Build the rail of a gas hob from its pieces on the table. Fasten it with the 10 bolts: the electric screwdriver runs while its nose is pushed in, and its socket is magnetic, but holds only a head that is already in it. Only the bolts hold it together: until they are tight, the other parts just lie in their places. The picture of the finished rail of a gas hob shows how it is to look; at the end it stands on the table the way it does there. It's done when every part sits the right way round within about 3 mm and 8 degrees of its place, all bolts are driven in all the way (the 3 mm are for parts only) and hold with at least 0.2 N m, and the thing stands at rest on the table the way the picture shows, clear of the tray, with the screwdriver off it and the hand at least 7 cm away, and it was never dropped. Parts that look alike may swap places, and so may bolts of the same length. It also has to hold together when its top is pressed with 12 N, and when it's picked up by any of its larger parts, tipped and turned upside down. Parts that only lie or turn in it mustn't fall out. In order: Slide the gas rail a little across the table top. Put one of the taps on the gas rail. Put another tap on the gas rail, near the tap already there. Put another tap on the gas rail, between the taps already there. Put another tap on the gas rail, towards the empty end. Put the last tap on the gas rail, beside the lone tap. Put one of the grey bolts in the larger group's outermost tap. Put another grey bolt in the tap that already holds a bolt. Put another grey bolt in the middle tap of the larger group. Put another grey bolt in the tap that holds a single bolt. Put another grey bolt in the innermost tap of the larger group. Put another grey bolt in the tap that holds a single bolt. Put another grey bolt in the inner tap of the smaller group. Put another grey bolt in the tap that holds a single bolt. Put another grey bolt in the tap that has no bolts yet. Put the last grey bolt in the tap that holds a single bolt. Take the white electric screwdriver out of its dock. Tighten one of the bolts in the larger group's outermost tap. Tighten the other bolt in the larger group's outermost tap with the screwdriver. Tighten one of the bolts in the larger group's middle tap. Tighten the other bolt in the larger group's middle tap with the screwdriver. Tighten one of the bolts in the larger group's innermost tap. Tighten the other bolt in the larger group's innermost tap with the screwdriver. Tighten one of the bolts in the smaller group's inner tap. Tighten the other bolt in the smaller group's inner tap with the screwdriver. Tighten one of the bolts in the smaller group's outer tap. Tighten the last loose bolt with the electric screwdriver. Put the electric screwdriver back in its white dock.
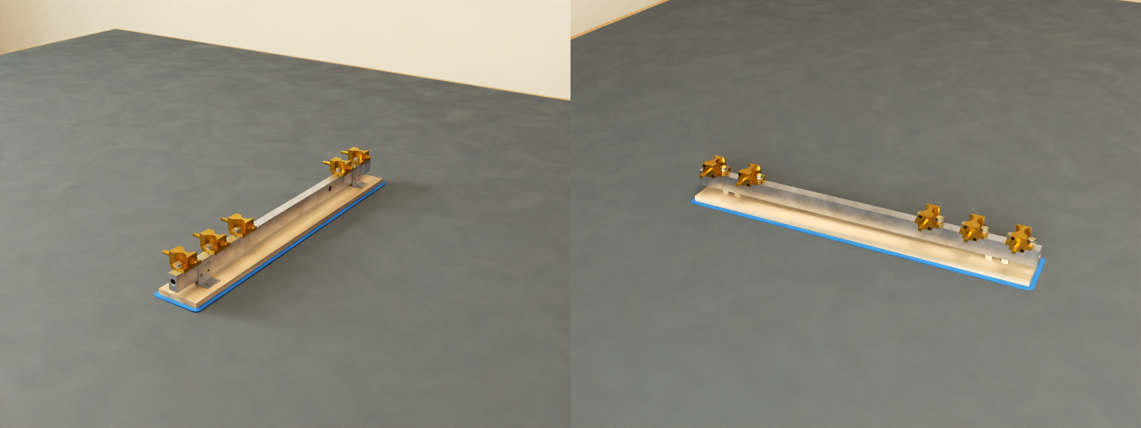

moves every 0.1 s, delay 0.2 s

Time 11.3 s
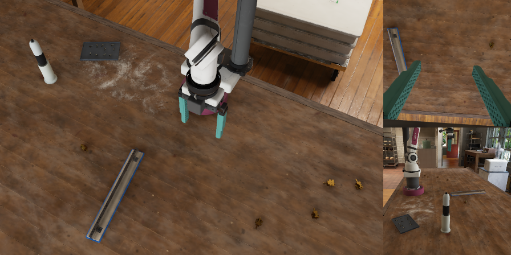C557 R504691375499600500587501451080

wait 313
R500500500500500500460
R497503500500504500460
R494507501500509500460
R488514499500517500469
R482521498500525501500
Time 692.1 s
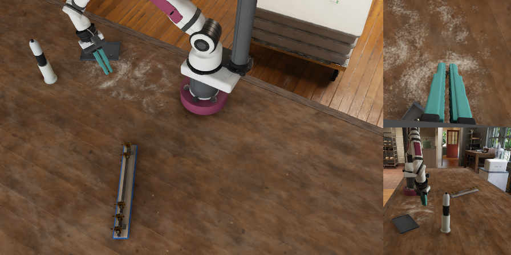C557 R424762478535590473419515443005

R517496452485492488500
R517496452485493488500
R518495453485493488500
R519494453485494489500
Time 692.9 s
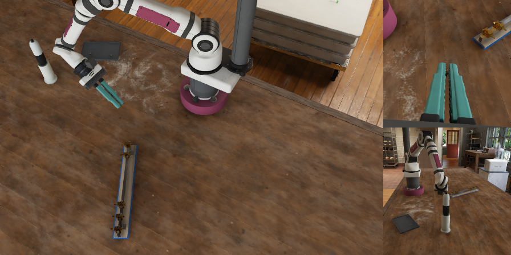C557 R440758437570555454440511421005

R518495454486497489500
R516497458488499490500
R513500466490500492500
R509503475493500494500
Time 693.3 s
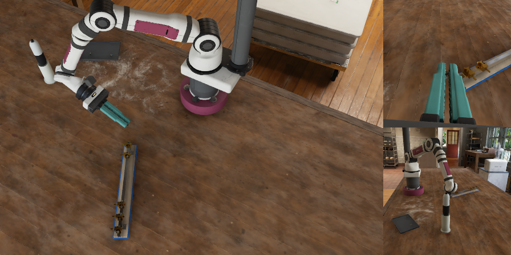C557 R448756417580533450446504416005

R505505485496501496500
R502506493498501498500
hold
hold
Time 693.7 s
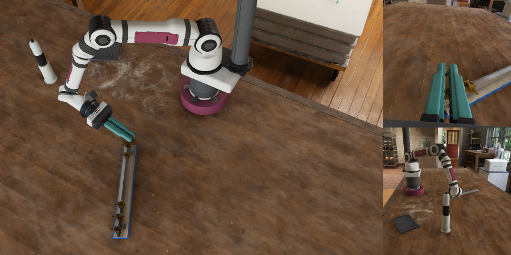C557 R451757408583521448446501416005

hold
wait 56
R499501498
R497501496
R494501491
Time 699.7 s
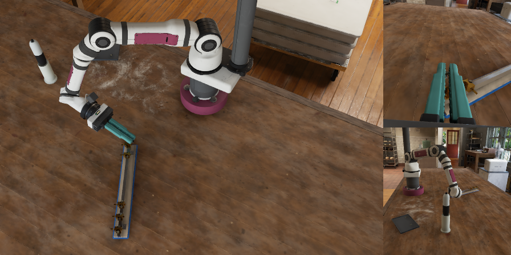C557 R451758407583521448446500416005

R491502487
R491503487
R493504490
R496505494
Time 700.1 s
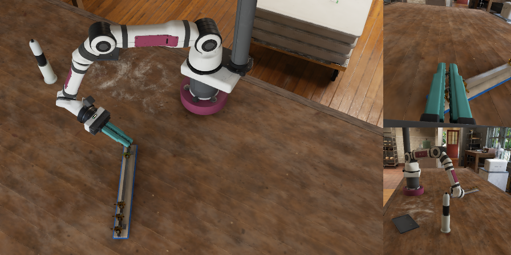C557 R448759403583521448447501415005

R499505498
R500504500
R500504500
hold
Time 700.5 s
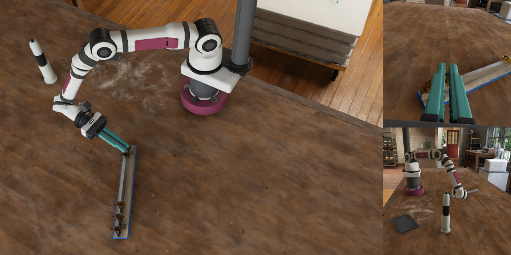C557 R447761401583521448446501416005

hold
hold
hold
hold
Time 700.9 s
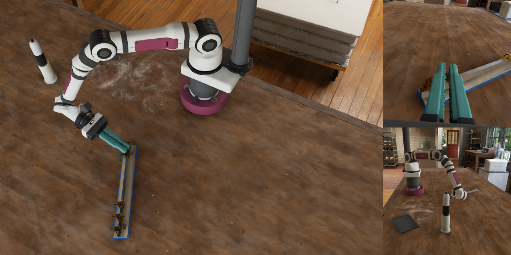C557 R447761401583521448446500416005

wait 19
R500500500499500500500
R500500500498500501500
R500501500498499502500
R500502500498499503500
R501502500498499502500
R501502500498500501500
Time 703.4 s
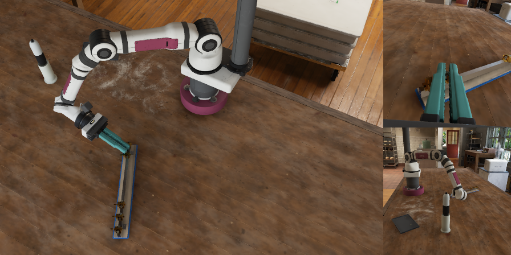C557 R447762401582522448447497415005

R500502500
R500502501
R500502501
hold
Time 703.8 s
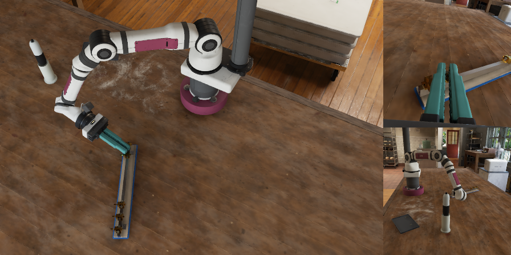C557 R447762401582521447447494415005

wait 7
R500501500
hold
R500500500
hold
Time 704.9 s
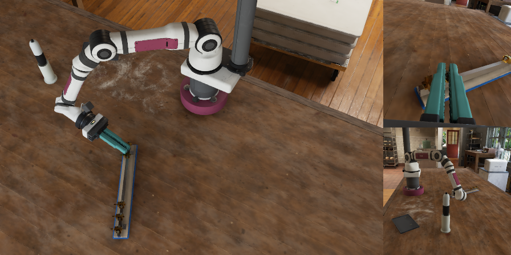C557 R447762401582521447447495415005

R500499500500500501500
R500499500500500502500
R500500500500500503500
hold
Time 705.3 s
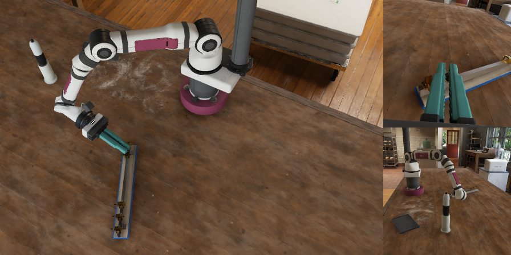C557 R447762401582523447447494415005

R500500499500500501500
R500501499
R500502500
hold
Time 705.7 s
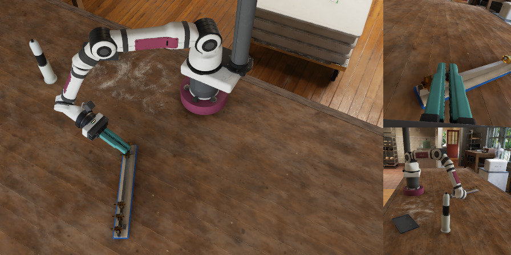C557 R447762401581524447447493415005

hold
hold
hold
hold
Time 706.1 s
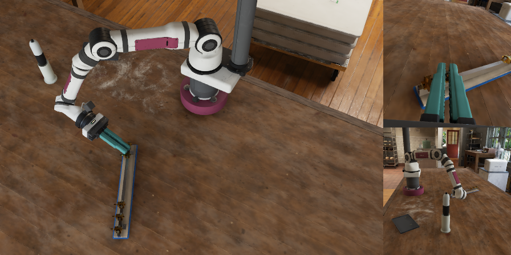C557 R447762401581524447447492415005

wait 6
R501501500
R501500500
hold
R500499499501500500500
R499499499503501500500
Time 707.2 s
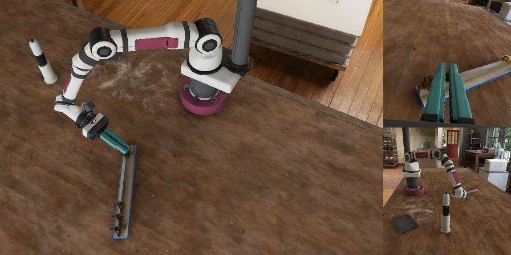C557 R447762401581524447447493415005

R499500500504501500500
R500500500503501500500
R500500499503501500500
R500501500
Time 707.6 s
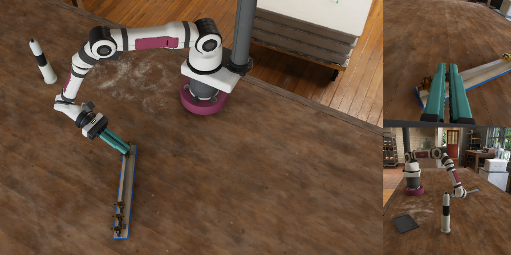C557 R447762400581527447446496416005

hold
R500501501
hold
hold
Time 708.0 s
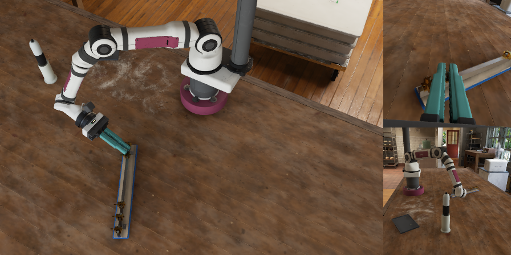C557 R447762400580527447446498416005

R500502500
hold
hold
hold
